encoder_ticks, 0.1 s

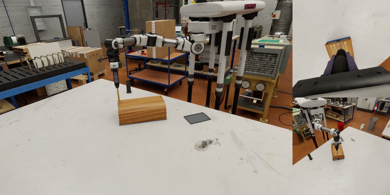R joints 31 102 -94 55 -78 94 48, 903 -41 273, 0 -1 -100, -40 -91 1, 31. Torso joints 675. Base. Camera 1323 1011 661, -47 -77 -42, -84 54 -5
2404,3210,977,2674,1162,3112,2589,31,675,0,0,2048

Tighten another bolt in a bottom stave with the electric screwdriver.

2408,3208,977,2681,1161,3109,2592,0,675,0,0,2048
